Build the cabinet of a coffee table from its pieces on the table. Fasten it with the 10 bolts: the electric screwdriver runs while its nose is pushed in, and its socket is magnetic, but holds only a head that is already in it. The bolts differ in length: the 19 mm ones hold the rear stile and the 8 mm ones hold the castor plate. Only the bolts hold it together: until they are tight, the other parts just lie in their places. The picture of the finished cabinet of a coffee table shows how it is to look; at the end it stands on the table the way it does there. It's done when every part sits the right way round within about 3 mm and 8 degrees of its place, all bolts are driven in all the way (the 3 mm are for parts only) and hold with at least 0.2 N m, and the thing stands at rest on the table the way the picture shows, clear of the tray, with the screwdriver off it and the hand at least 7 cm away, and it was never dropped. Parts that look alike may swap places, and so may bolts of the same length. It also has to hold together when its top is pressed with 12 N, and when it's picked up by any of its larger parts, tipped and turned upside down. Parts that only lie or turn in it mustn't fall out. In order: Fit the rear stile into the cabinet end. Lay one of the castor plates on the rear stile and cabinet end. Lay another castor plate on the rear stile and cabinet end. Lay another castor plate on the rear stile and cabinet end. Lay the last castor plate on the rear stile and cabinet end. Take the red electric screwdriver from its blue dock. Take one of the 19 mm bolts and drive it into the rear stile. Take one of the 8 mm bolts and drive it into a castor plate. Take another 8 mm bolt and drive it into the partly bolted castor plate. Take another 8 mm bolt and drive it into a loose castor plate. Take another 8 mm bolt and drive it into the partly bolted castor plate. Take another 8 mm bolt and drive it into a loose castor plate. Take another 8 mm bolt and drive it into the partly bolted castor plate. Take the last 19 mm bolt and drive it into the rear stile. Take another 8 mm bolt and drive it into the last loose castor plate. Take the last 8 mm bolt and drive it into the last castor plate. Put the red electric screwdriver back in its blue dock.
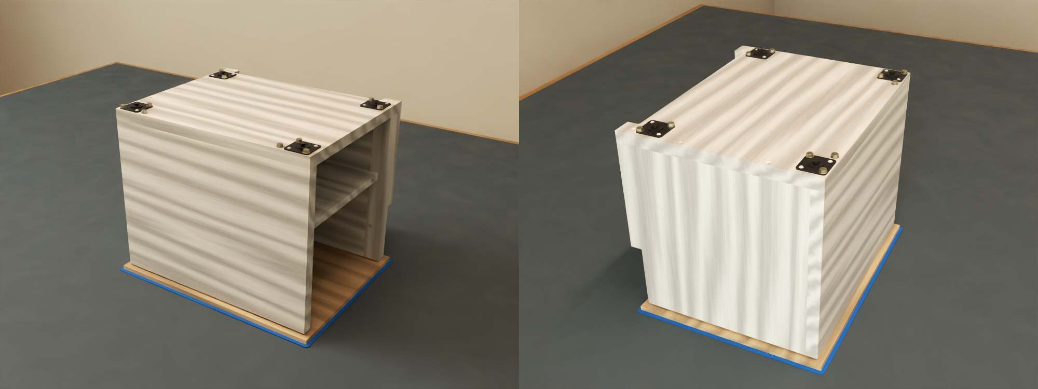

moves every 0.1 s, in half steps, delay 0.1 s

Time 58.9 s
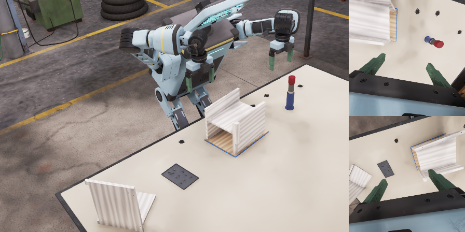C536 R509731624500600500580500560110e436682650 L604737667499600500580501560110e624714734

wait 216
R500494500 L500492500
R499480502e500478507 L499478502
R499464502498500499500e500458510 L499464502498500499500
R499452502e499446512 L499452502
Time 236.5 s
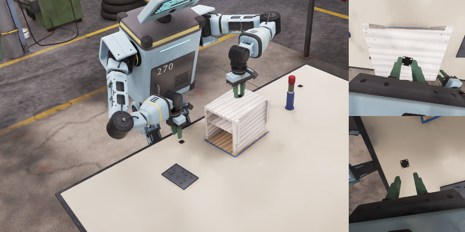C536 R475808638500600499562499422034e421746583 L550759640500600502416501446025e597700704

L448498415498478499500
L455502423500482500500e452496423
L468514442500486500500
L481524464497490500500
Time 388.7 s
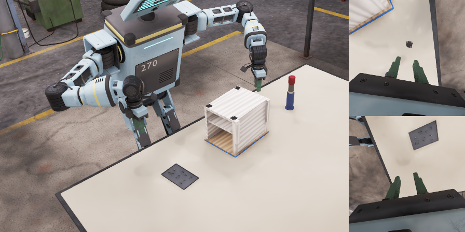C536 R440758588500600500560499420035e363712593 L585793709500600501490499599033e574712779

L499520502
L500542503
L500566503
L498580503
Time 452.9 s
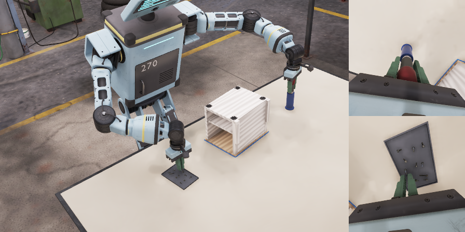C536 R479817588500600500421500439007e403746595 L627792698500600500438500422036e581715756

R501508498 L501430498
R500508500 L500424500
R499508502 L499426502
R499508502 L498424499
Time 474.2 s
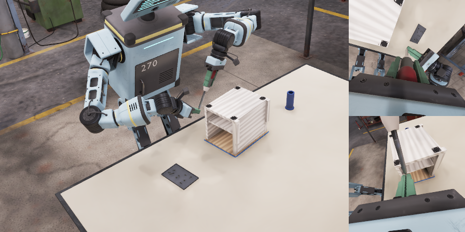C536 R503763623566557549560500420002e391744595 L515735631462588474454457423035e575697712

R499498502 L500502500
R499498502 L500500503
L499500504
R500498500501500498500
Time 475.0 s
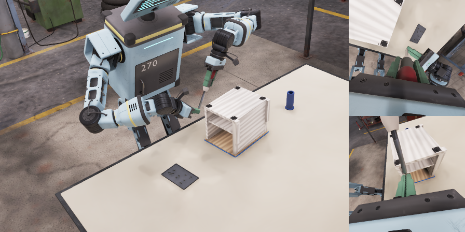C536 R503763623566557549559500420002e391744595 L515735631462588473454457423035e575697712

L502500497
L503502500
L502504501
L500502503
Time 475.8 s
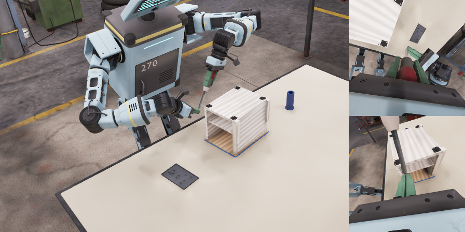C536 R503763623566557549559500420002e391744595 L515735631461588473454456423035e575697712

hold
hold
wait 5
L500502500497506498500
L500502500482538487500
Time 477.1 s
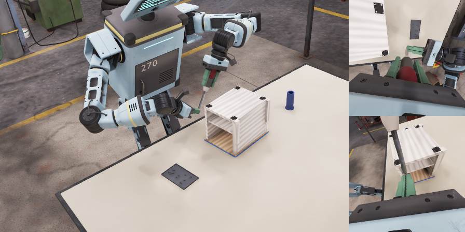C536 R503763623566557549559500419002e391744595 L515735631461588473420454462035e575700712

L500500500464578474500e500508497
L500500500494514495500
L500500500524444518500
L501498498538412525500
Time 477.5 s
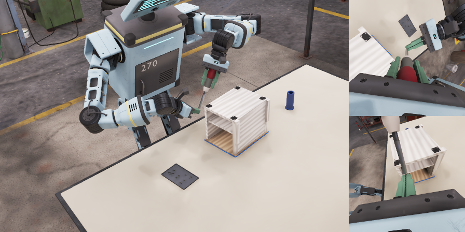C536 R503763623567556549559500419001e391744595 L515736631461588474408463511036e575702711

L501500498540408527500e499480504
L502500501540408527500
L502500501537414524500
L502502501522446514500
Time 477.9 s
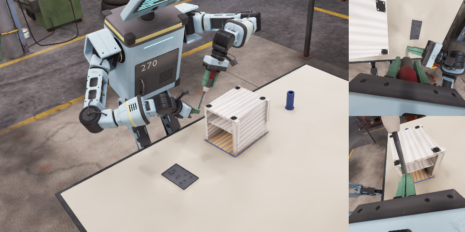C536 R503763623567556549559500420001e391744595 L515735631461588474435453440036e575698712

hold
hold
hold
hold
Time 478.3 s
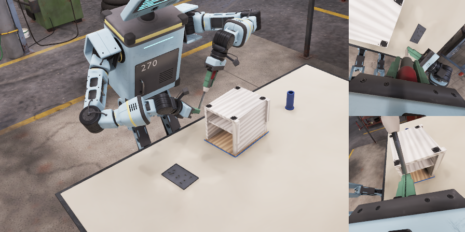C536 R503763623567556549559500419001e391744595 L515736631461588474454457423035e575698712

hold
hold
hold
hold
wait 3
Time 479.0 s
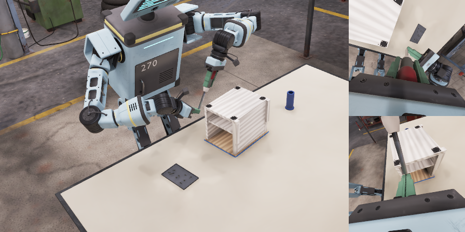C536 R503763623567556549559500419000e391744595 L515736631461588473454456423035e575698712

hold
hold
hold
hold
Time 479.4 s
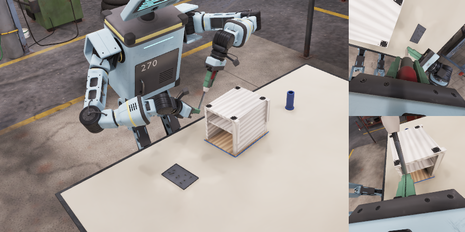C536 R503763623567556549559500419000e391744595 L515736631461588473454456423035e575698712

hold
hold
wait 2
L501498498
hold
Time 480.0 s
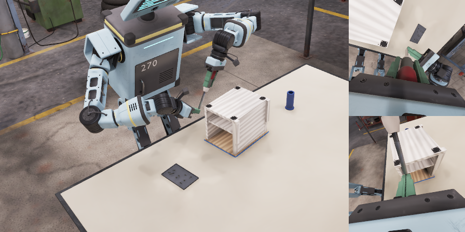C536 R503763623567556549559500419000e391744595 L515736631461588473454456423035e575698712

R499500502500498500514
R499500502500498500512 L502498501500498500500
R500500500
hold
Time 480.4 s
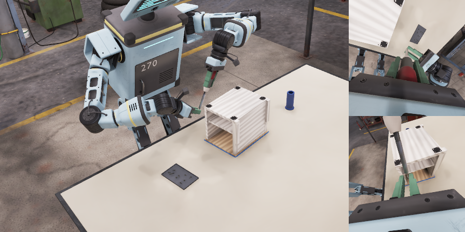C536 R503763623566556549560500420012e391744595 L516736631462589473454457422035e575697712

hold
R497498498 L500492503
R490492493 L504484505
R481490481497500500500 L509478511502502494500
R471492469494500505503 L512474521509504484500
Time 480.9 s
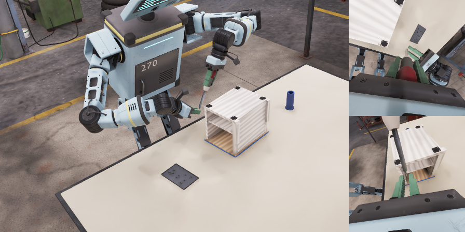C536 R502762622566556549560500420012e390744595 L516734631462588473454457422035e575697713

R470516456488498513500 L509474536517506473500
R480550446479496522495 L505480551527508460500
R485572439473494527500 L506490554529508457500
R483576435472494529500 L506502546525508462500e472452474
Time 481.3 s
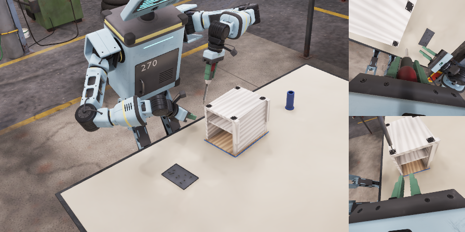C536 R497767613560567544561497421013e388740593 L518729639479597487444477420035e572688710

R480578432472494529500 L504516532519506474500
R482576430472494529500 L501524516509502487500
R483578431472494532500 L501528506
R484574429472492532500 L503522502501500498500
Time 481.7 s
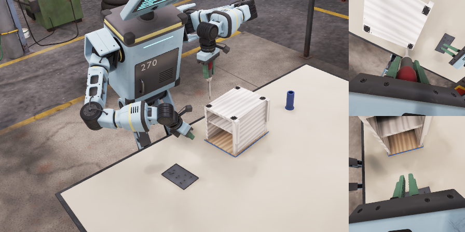C536 R493784598541586530566495425011e395738592 L518732646499600501438500421035e568682706

R482572430472492532500 L503514502
R479572430474492533500 L499504502
R478568435475492531500
R483560441477494528500
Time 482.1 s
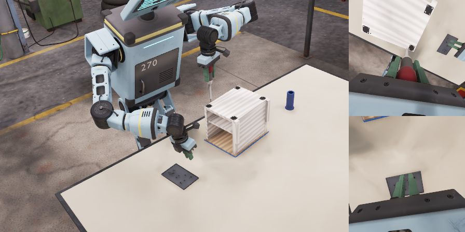C536 R489802581514598511572497431011e408738593 L519736647500600502438501421035e568683705

R488552455482496521500
R493548475489498512500
R495540489495498504500
R498530496
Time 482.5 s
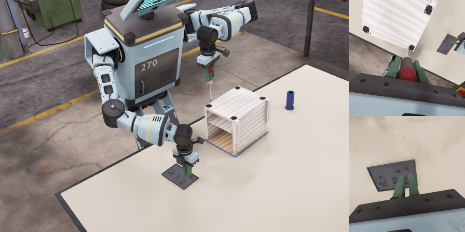C536 R487814572501600500575500434011e416740595 L519736647500600502438501421035e568683705

R500516500
R500506503
hold
R500500500
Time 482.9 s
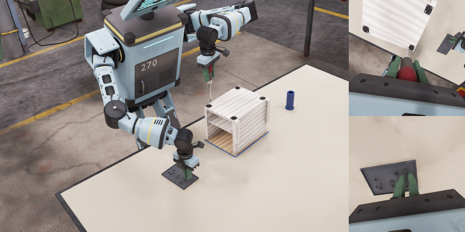C536 R486817572501600500575499434011e416741596 L519736647500600502438501421035e568683706

hold
hold
hold
hold
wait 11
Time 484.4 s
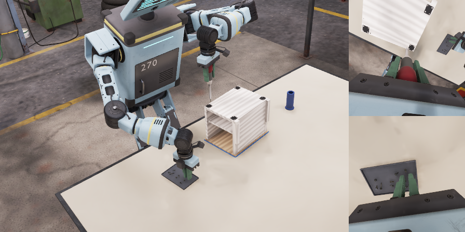C536 R486817572501600500575499434011e416741596 L519736647500600502438501421035e568683706

hold
hold
hold
hold
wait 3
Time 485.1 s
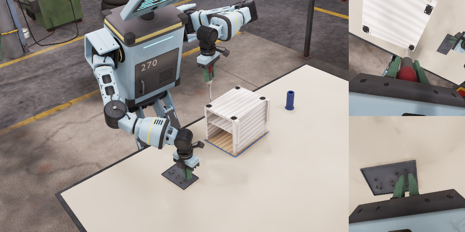C536 R486817572501600500575499434011e416741596 L519736647500600502438501421035e568683706

hold
hold
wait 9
R500502500 L500500500
R500506503499504502500 L498504499
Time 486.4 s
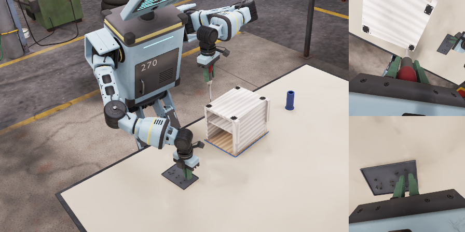C536 R486817572501600500575499434011e416741596 L519736647500600502438501421035e568683705

R504510505499506502500 L498508499
R502510504500506500500 L498508499
R502510501 L500506500
R500508500500502500500 L500504500
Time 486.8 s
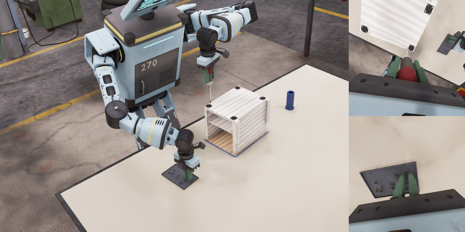C536 R487819573500600499572499431011e417742597 L518738646500600502438501421035e568684705

R502506501 L501504498
R502504501 L500504500
R500504500
L500502500
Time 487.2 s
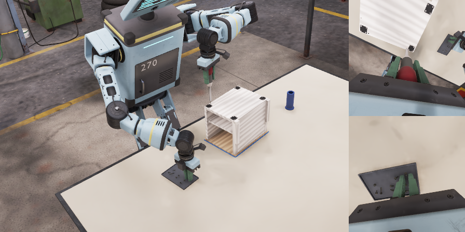C536 R487820573500600499572499431011e418742597 L518739647500600502438501421035e568685705

hold
R500502500
hold
hold
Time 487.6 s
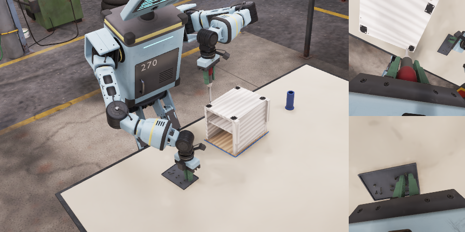C536 R487820573500600499572499431011e418742597 L519739646500600502438501421035e568685705

hold
hold
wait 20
L500500500
R498502499 L500504500
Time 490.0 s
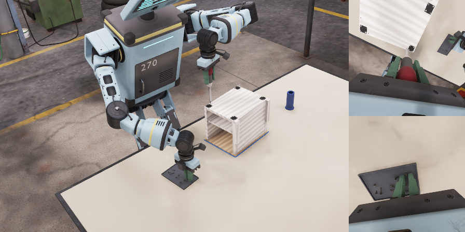C536 R487820573500600499572499431011e418742597 L519739646500600502438501421035e568685705

L499508502
L500510500
R498502499500500500497 L500510500
L500506500
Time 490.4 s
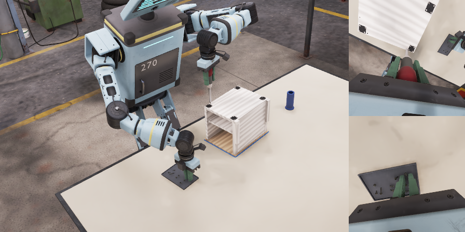C536 R487820573500600499572499431011e417742597 L519741647500600502438501421035e569686705

R498502499500500500493 L500504500
L500506500
L500508500
L500510500
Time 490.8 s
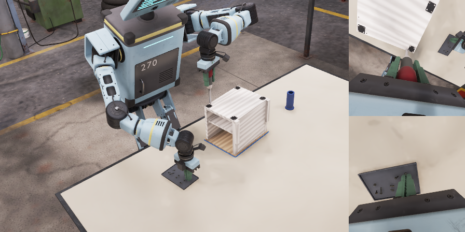C536 R487820573500600500572499431002e417742597 L518742647500600502438501421035e569687705

L500510500
L498510499
R501500498
R501490498 L500508500
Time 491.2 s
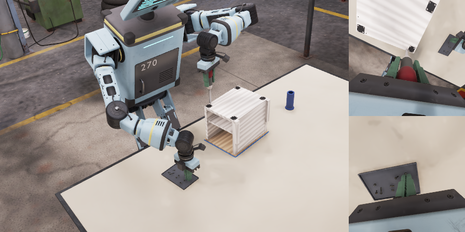C536 R487820573500600499572499431002e417742597 L518743647500600502439501421035e569687704

R502474504501502498500
R505452516505502494500 L499508502
R510440534509502487500
R517434555517504480500 L497508500
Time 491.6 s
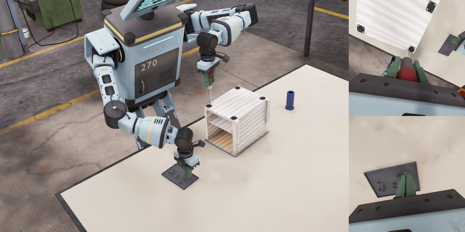C536 R487814575502600501571499430002e415740595 L518743647500600502438501421035e569687704

R524430569522506474500 L498508499
R526430573524508470500
R525428575526508472500
R524428576526506472500 L501508498
